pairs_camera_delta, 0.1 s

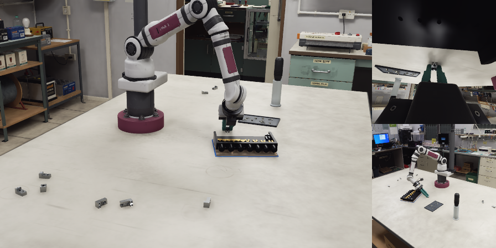R 149 12 1537, -1 43 90, -100 -1 -1, 13. Camera 532, 1 -94 -33

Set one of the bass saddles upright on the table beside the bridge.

position x=+0 y=+0 z=+0 grip=+14
